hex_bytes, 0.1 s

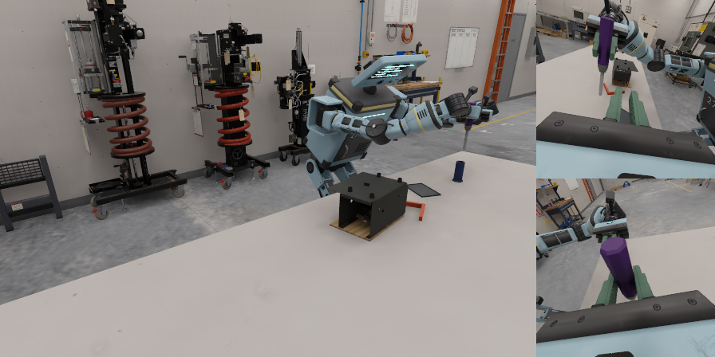R 859 279 1417, 68 38 63, 68 0 -73, 27. L 915 312 1533, -81 13 -57, -57 0 82, 14. Base. Camera 624, -1 35 94, 100 4 0

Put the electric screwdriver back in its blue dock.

800800800800800800FFD800800800800800800DFB800860800
